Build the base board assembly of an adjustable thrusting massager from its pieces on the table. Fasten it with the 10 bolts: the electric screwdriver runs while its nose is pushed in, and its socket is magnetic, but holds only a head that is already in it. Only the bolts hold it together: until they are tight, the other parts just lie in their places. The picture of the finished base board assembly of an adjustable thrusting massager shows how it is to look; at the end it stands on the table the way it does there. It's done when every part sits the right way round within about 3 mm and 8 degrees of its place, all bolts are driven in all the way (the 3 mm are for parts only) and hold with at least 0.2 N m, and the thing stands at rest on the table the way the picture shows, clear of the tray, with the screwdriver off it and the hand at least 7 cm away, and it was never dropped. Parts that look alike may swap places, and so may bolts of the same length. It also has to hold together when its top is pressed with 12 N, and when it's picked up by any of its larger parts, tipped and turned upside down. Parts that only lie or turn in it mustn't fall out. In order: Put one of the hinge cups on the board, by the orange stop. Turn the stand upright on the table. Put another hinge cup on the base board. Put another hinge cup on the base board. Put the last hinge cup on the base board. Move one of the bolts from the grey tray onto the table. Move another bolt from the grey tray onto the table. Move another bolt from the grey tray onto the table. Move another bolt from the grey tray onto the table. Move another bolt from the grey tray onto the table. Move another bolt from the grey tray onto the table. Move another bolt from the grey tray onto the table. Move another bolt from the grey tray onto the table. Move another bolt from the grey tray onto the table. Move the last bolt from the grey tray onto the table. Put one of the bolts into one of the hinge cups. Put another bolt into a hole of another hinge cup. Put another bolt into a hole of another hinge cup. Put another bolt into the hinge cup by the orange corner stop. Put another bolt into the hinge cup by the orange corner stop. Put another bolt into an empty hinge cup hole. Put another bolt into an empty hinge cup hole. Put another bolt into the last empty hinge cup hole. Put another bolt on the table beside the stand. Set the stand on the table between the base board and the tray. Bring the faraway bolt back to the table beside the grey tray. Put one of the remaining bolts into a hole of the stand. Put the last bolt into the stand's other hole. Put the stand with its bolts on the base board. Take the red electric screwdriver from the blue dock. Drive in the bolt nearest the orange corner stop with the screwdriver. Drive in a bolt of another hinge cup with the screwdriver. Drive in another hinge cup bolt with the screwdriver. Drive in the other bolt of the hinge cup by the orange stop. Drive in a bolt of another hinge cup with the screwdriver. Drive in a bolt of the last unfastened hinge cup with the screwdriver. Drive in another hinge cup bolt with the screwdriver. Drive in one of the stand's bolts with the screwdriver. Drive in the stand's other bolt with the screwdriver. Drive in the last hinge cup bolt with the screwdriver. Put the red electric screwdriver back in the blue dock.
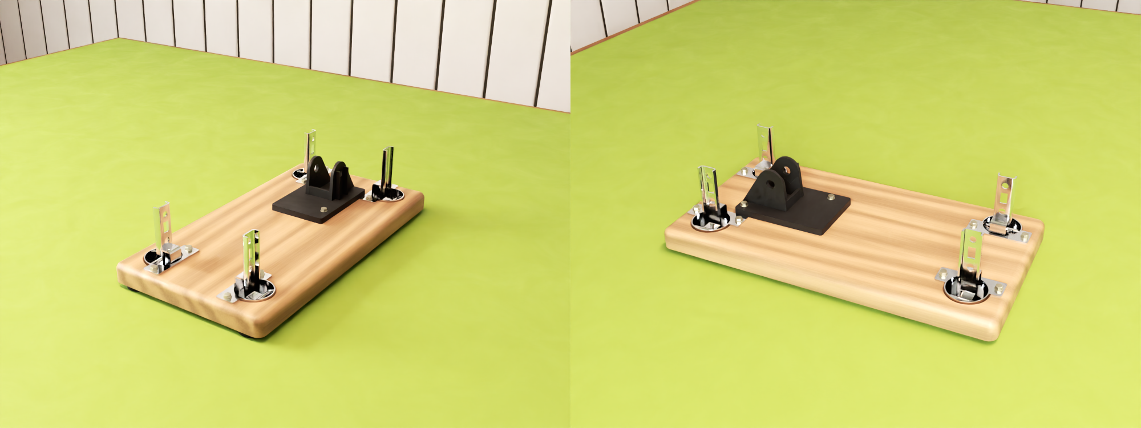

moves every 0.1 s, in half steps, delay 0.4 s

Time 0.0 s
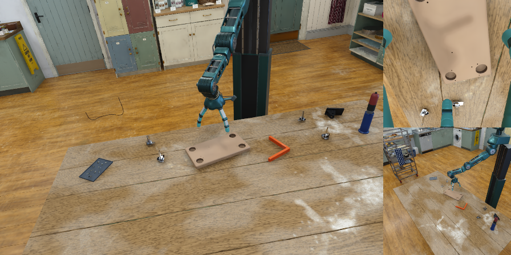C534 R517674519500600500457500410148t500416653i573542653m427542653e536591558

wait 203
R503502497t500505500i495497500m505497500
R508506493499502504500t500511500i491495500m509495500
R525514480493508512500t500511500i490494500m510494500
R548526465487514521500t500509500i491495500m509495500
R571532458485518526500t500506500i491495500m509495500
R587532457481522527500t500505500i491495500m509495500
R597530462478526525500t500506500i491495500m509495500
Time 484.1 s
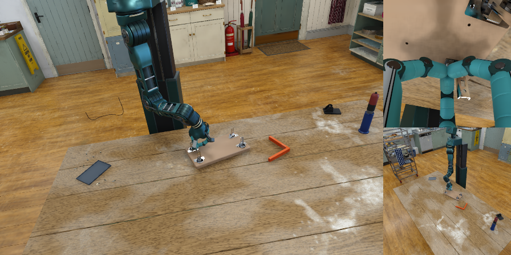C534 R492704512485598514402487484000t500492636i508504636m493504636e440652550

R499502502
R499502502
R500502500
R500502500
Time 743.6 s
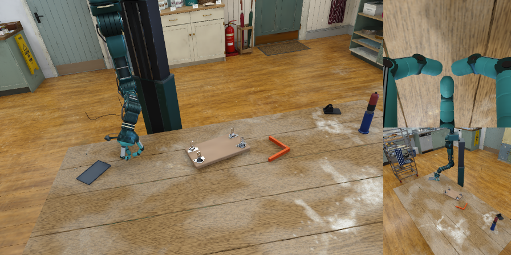C534 R408697495489599498540506591015t500484637i513508637m487508636e404642575

R392510503492540507500
R395512505492540507500
R395512507491540505500
R393512505491538505500
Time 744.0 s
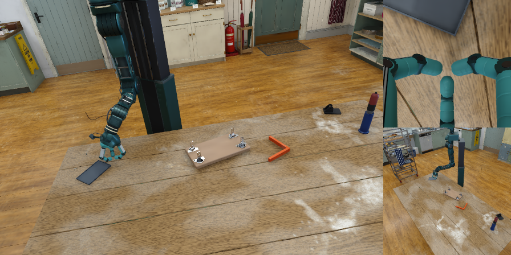C534 R384699496485599497566512575015t500484637i513508637m487508636e407642577

R393512505492538507500
R394512503492538507500
R400514501491538505500
R419516502493532504500
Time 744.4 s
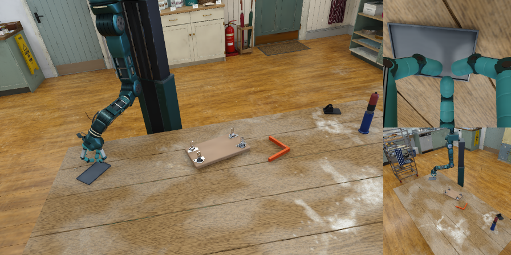C534 R361702498482598496584518551015t500484637i513508637m487508636e409642572

R448518501495520504500
R473516500497510503500
R490510501
R498506501
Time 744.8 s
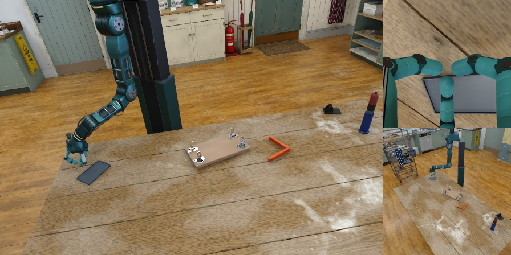C534 R339705499478597496595523524015t500484637i513508637m487508636e405642562

hold
hold
hold
hold
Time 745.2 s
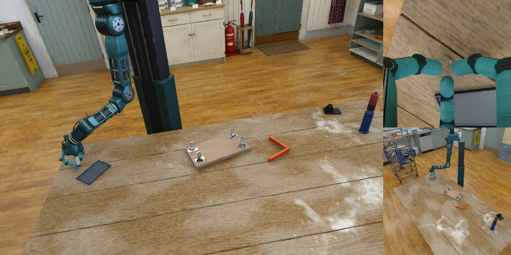C534 R334708500476597495596524517015t500484637i513508637m487508636e402642558

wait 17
R498508501500502500500
R496516501500504500500
R494520502500506500500
R494520502500506500500
R496516501500504500500
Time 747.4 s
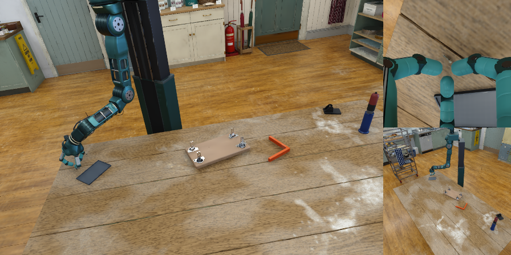C534 R334708499476597495596524517015t500484637i513508637m487508636e402642558

R498512501
R500510500
hold
R500502500
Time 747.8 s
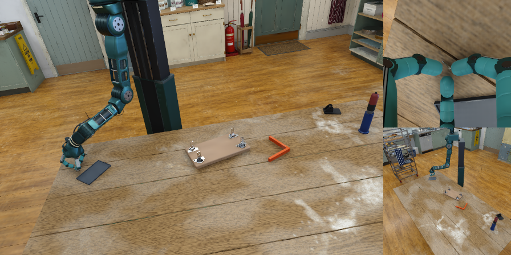C534 R333712500476597496596524513015t500484637i513508637m487508636e400642556

Rt500503500i498499500m502499500
Rt500506499i496498500m504498500
hold
Rt500505500i496498500m504498500
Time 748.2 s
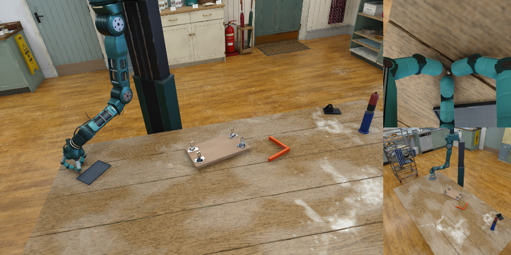C534 R333714500476597496596524512015t500484637i513508636m487508636e400642555

Rt500504500i496498500m504498500
Rt500504500i496498500m504498500
Rt500504501i501500500m499500500
Rt500500499i497499498m503499498
Rt500501498i495497496m505497496
